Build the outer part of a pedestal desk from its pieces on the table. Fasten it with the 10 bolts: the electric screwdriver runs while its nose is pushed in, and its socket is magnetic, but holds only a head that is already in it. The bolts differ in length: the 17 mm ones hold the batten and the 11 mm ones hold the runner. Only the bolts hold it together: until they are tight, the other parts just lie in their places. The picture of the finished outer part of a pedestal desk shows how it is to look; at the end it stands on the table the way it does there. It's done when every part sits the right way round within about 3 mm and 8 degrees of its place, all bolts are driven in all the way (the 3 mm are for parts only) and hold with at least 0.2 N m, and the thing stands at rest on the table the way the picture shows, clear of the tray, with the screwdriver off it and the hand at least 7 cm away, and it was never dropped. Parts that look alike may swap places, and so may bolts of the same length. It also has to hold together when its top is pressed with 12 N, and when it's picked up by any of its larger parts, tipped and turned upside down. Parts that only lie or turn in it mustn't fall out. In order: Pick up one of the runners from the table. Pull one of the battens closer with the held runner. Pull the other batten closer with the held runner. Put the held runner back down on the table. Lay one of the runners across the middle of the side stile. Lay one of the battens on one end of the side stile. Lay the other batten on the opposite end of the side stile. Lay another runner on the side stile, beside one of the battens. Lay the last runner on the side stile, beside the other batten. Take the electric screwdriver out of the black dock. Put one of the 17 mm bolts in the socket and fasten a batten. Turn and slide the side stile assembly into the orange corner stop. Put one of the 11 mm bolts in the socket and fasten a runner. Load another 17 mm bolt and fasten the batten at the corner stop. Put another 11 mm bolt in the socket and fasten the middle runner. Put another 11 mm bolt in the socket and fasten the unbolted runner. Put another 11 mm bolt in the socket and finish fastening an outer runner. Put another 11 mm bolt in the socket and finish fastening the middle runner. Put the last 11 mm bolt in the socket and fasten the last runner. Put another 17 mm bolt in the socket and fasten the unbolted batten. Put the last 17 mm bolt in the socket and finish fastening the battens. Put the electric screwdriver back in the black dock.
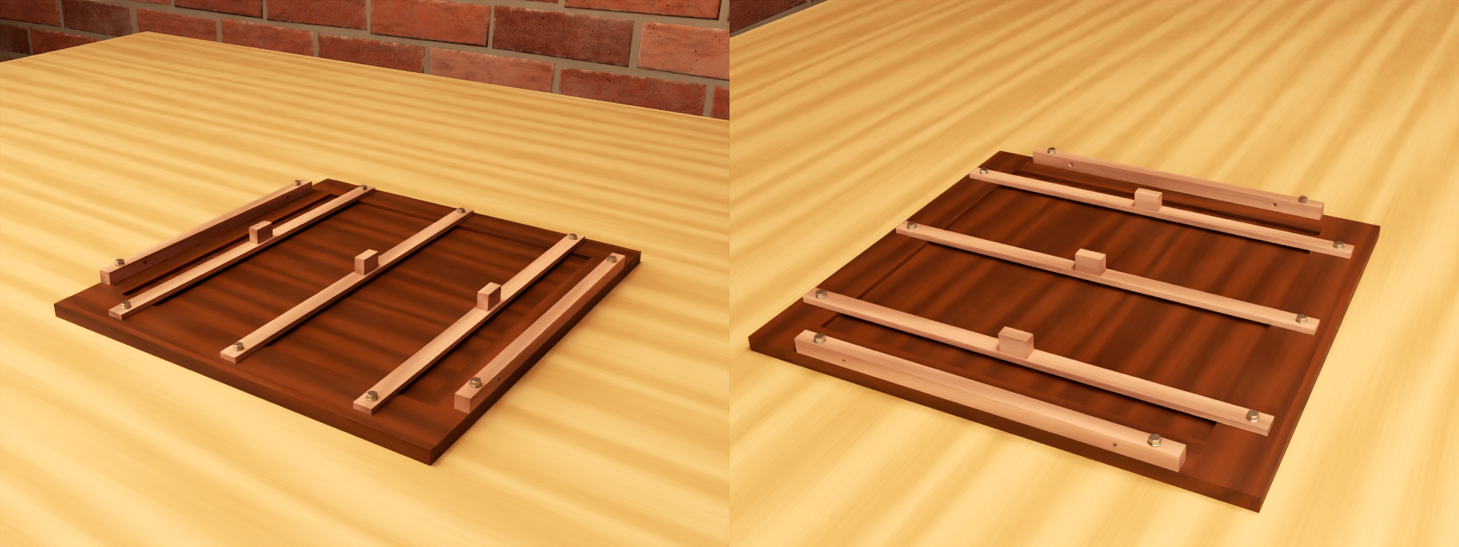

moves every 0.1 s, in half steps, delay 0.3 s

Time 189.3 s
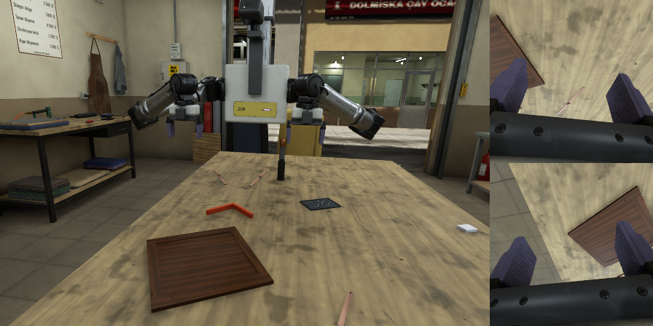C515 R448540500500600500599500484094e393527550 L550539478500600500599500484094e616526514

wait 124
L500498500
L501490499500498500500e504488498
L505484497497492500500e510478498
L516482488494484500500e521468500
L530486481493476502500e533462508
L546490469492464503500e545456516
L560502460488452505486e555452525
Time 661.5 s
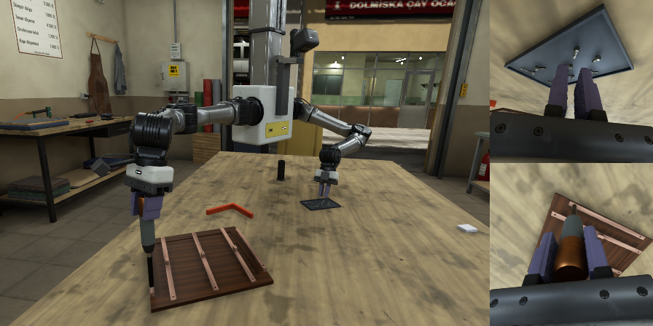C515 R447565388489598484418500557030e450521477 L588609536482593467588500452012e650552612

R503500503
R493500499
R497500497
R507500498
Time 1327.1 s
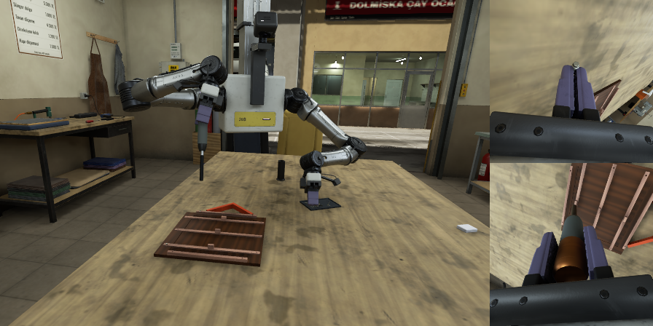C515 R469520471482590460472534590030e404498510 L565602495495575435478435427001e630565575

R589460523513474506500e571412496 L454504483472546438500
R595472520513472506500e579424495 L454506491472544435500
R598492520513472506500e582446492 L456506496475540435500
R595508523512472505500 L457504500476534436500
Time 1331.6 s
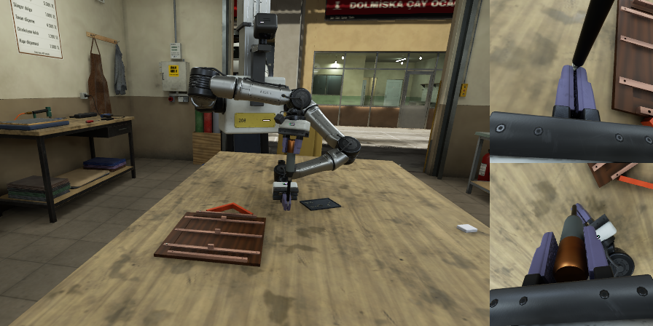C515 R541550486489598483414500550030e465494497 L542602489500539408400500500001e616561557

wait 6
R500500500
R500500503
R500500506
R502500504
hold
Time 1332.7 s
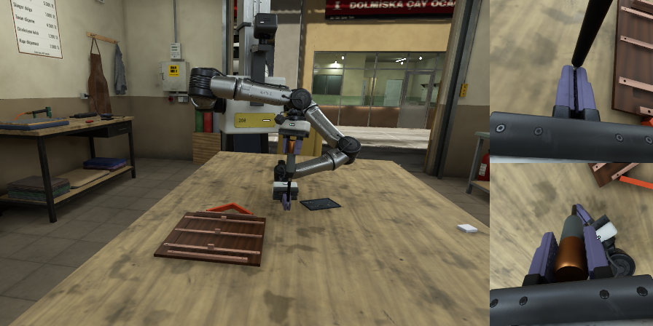C515 R541550486489598482414500550030e465494497 L542602489500539408400500500001e616561557

R500498500503510500500
R497500500501526499500
R499500501501538499500
R501500501500540500500
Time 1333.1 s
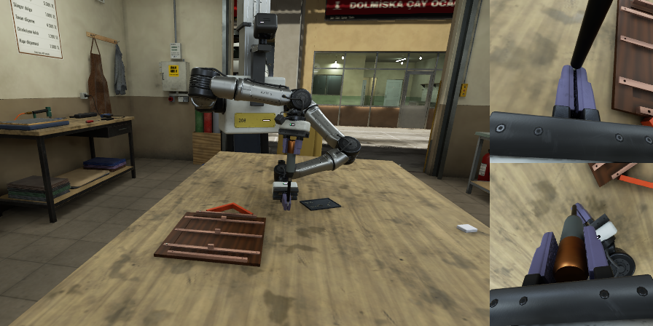C515 R541550487489598483415500553030e465494497 L542601489500539408400500500001e616561557

R501500501501540501500
R499500501501540499500
R497500500501540499500
R497498500501540499500
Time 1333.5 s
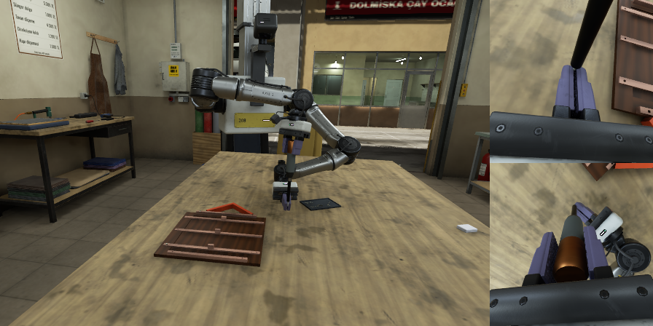C515 R541550487484598486432500574030e467495497 L542602489500539408400500500001e616561557

R500500500501540499500
R501500501500540500500
R500500503500540500500
R500498503500540500500
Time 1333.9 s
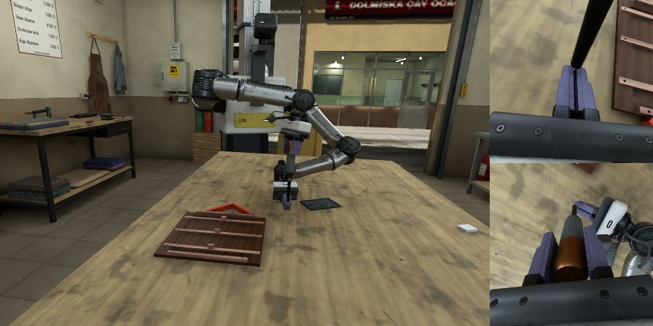C515 R540550487482598491456500590030e468496497 L542601489500539408400500500001e616561557

R500498500501540499500
R500498500501540499500
R501502501501540499500
R501502501500540500500
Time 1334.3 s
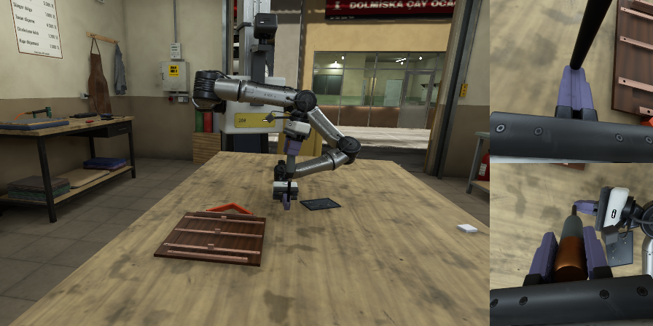C515 R540550488480598497484500599030e469497497 L542601489500539408400500500000e616561557

R501502501500520500500
R500500500500496497500
R499500499500486497500
hold
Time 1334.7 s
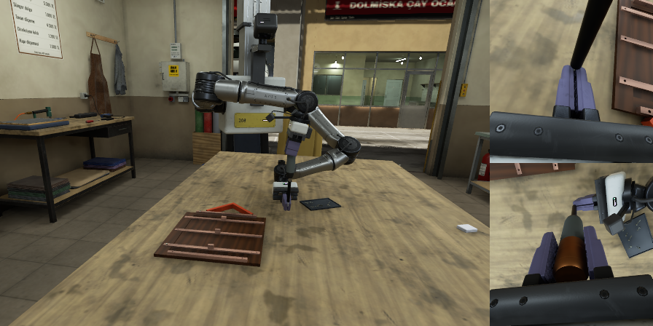C515 R541551488479598502508500600030e470498497 L542602489500539408400500500001e616561557

hold
hold
hold
hold
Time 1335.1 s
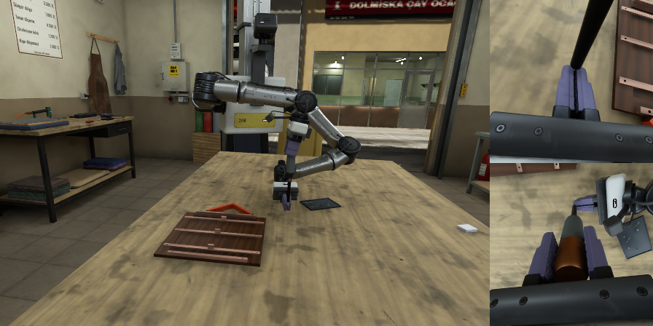C515 R540551488480598500502500600030e469498497 L542602489500539408400500500001e616561557

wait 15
L500498500500500500514
L500498500500500500510
hold
R500500500500500500500 L500500500
hold
hold
R501496499
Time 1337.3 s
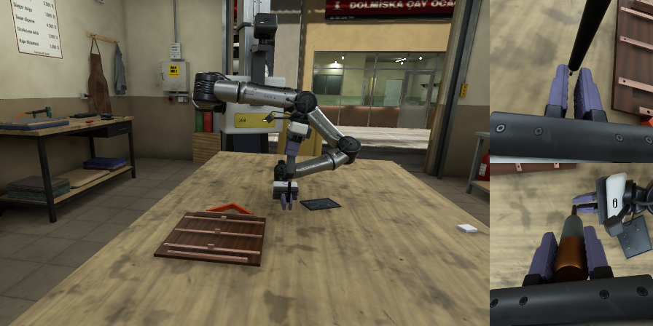C515 R540551488480598501502500600030e469498497 L542601489500539408400500500011e616561557

hold
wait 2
Le499488492
Le498466472
Le493444456
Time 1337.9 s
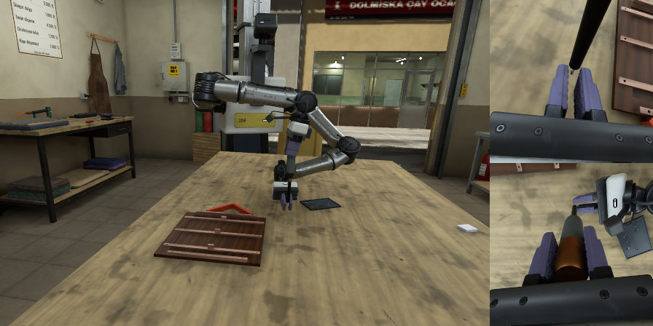C515 R540551488480598501502500600030e469498497 L542601489500539408400500500011e616561557

Le487436448
R500498500 Le481434449
Le476436452
Le472434454
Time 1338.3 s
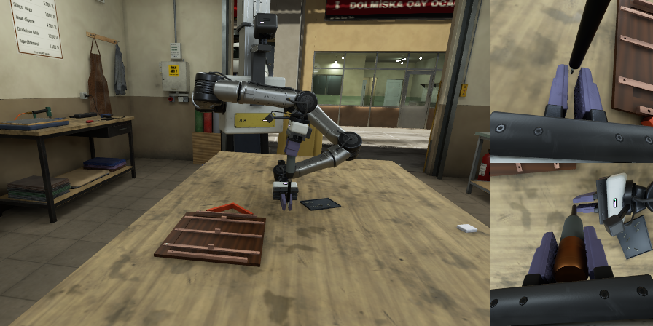C515 R540551488480598500502500600030e469498497 L542601489500539408400500500011e615551549

Le465434455
Le459436456
L499500504e464450468
L500504516
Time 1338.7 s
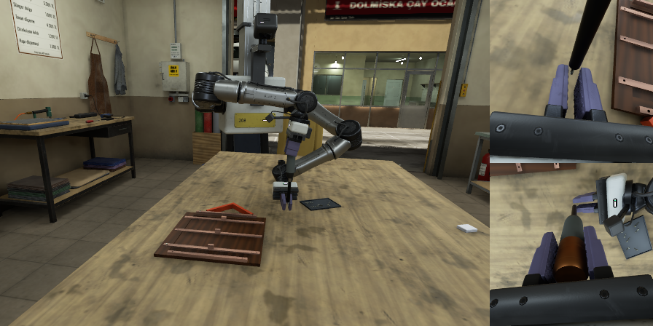C515 R540551488480598501502500600030e469498497 L542602489500539408400500500011e609538540

R500496500 L501502517
R497496500 L502502507
R487494502 L500492506500498506500
R475496502 L501486517502494513500
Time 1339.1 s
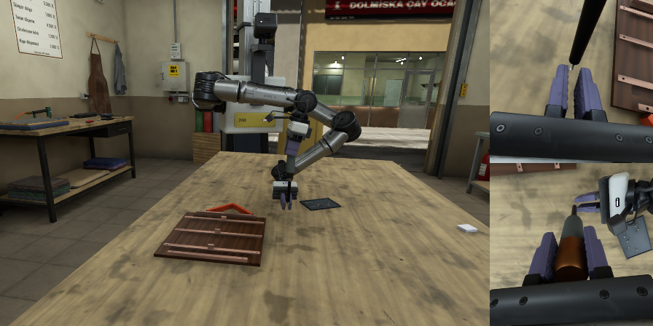C515 R540551488480598501502500600030e469498497 L542602491500539408400500500011e605532536

R461500505 L506474535507488522500
R448502510 L513456543509482532500e539490516
R436506512 L517436539511474542500
R426510512e425500497 L519422527513468549500
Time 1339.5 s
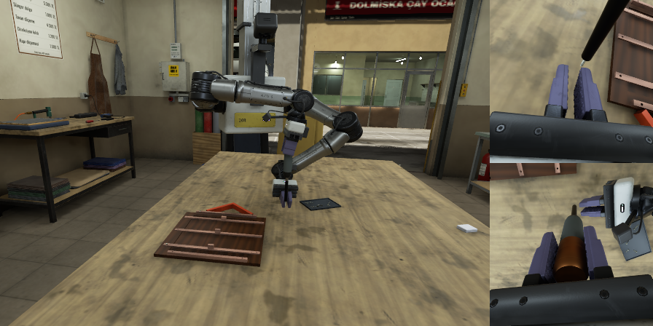C515 R536551489480598500502500600030e464497496 L542599495501541409400492495011e609532538

R423512512 L521412521515462556500
R428518511 L522412520515460561500
R440520511 L527416521514454563500
R454516507 L528418522514450563500
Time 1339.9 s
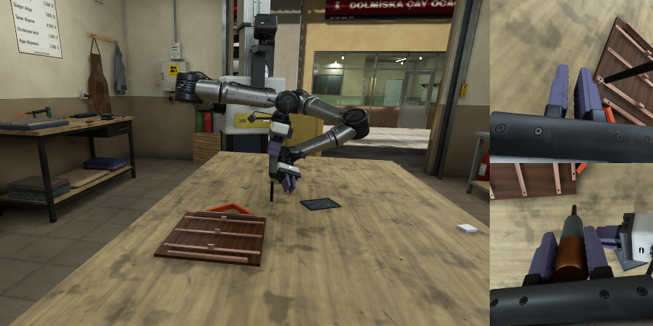C515 R521552491480598500502500600030e450498496 L546584502504551414412461473011e619528543

R468512503 L527426521514448563500e534498530
R480510501 L528436522515444561500
R492508501 L527448524514442560500
L527458527513440557500e518512522
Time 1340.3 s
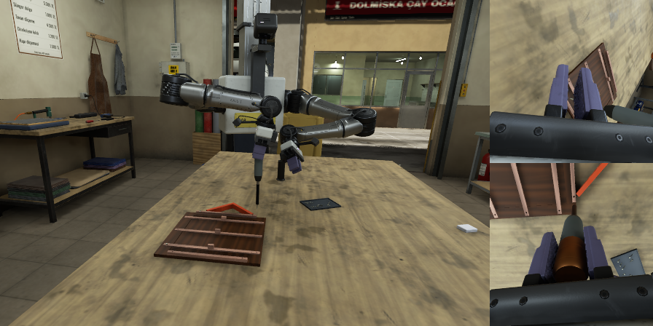C515 R511557493480598500502500600030e439500497 L552567507507562422452433443011e629528551

L526468525513436554500e516492515
L525476523512434553500e513492512
L525488523512432550500
L526500525513430549500
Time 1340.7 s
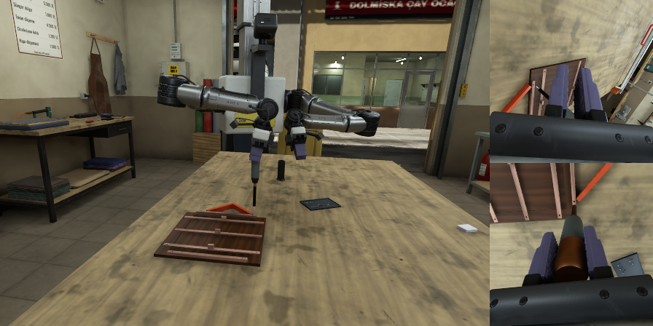C515 R510558493480598501502500600030e438500497 L557558512510573433510432428011e633528555

L524508524510428546500
L527522521510426543500e512518519
L528534522510426541500e515512522
Re500494500 L530540524509424538500e518504524
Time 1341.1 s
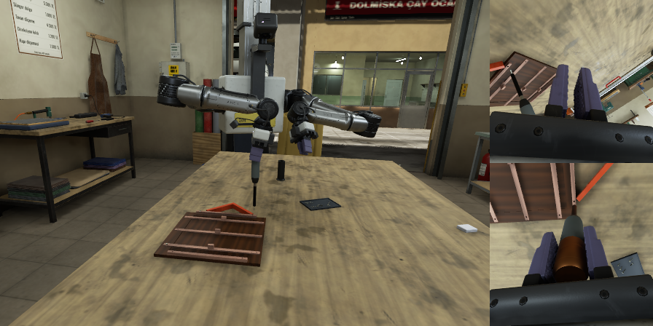C515 R510558493480598501502500600030e438500497 L562557517513582445565451442011e635533559

L528550525509422535500e515520529
L527562524509420532500
L527574524507420528500
L526580525507422525500
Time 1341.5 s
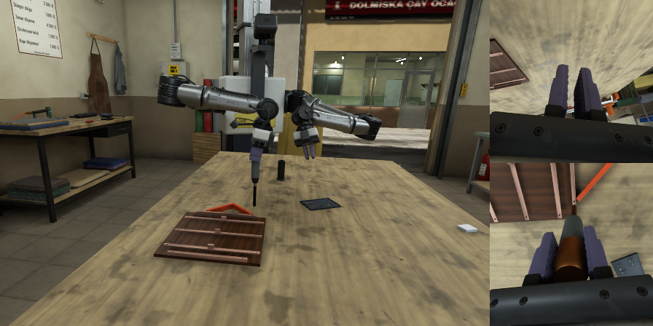C515 R510558493480598501502500600030e439500497 L568565522516590458596477485011e639536564

L526588525507422522500e503556545
L525594523505424518500
L524596521505428515500
L518594522505434512500
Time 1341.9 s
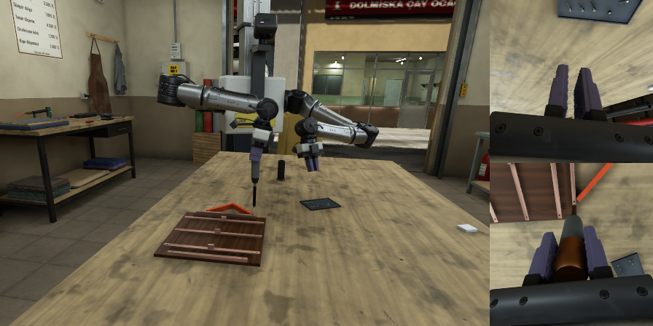C515 R510558493480598501502500600030e439500497 L574582527517595473592494540011e640548573

L514586518503444508500
L509572514502456507500
L508552509502468504500e496520520
L507534507501480501500
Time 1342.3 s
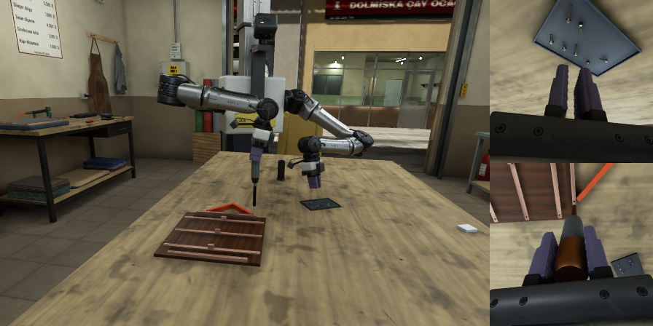C515 R510558493480598501502500600030e439500497 L578601531519597486564499577011e638559582

L504520501500490500500
hold
L500500500
hold
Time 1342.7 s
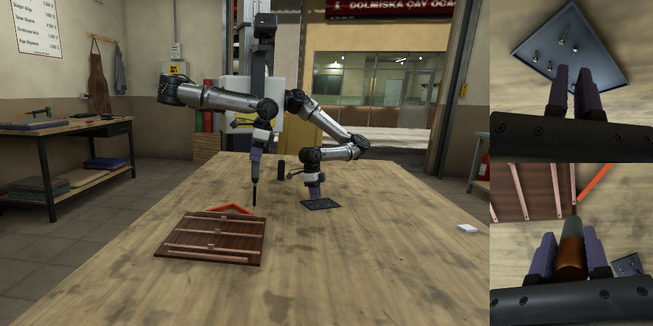C515 R510558493480598501502500600030e439500497 L579609533519598490550500587011e637562585

hold
hold
hold
hold
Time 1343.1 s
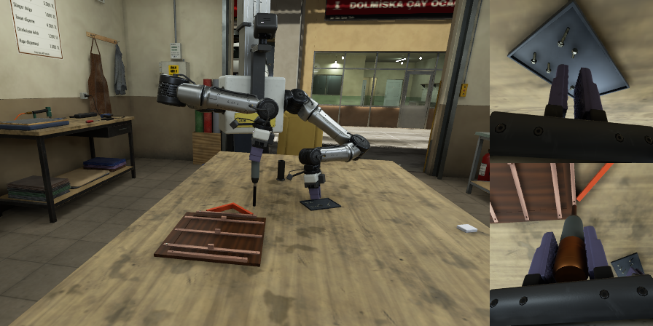C515 R510558493480598501502500600030e439500497 L579609533519598489549500587011e637562585

hold
hold
hold
hold
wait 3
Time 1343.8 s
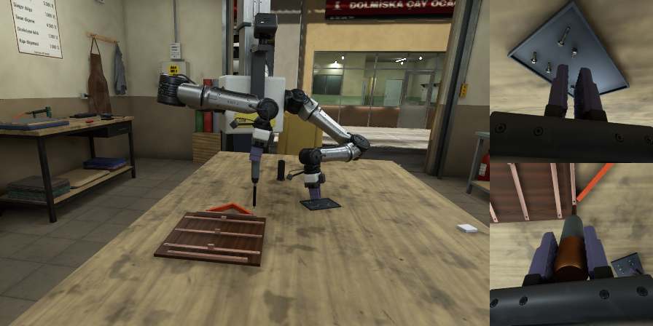C515 R510558493480598501502500600030e439500497 L579609533519598489549500587011e637562585

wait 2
R499500499
R499502499
R497504500
R497506500
R496508499
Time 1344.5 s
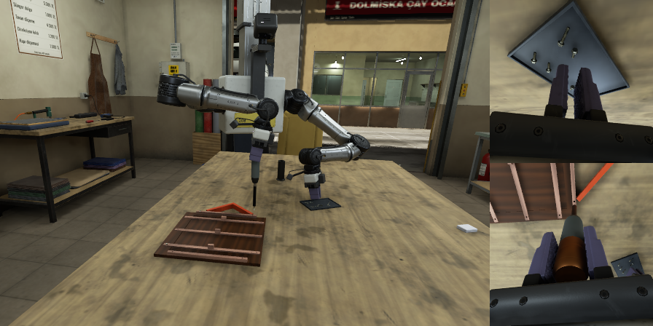C515 R509558493480598501502500600030e438500497 L579609533519598489550500587011e637562585

R496510499
R496508499
R497508500
R499506499
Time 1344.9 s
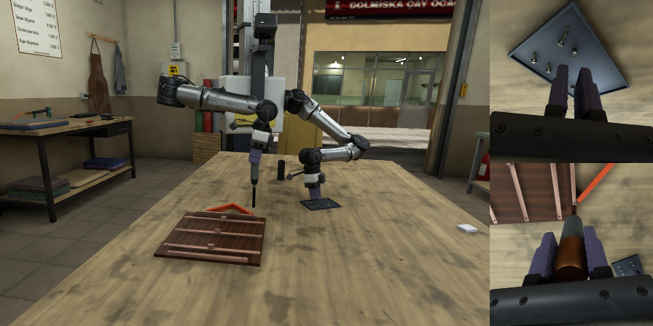C515 R509560493480598501502500600030e438501497 L579609533519598489550500587011e637562585

R500508500
R500508500
R501508501
R500508500
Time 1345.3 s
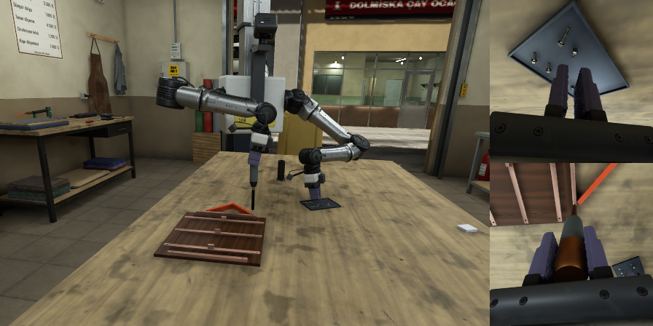C515 R508562493480598501502500600030e437502497 L579609533519598489550500587011e637562585

R501508499
R500508500
R500506500
R500506500
